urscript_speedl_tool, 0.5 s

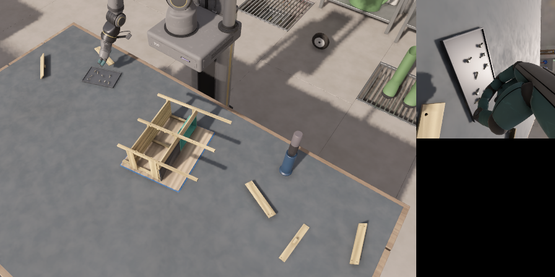R -457 1096 1219, -44 87 22, -17 16 -97, 0, tips 15 34 90, 16 45 91, 6 37 56. Base. Camera 1138, 1 81 59, 100 -1 0

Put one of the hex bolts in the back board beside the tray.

speedl(in_tool([0.008, -0.037, -0.013, -0.41, -0.30, -0.45]), a=5)
rq_move(255)
set_thumb([0.000, 0.000, 0.000])
set_index([0.000, 0.000, 0.000])
set_middle([0.000, 0.000, 0.000])
set_base([0.000, 0.000, 0.000])
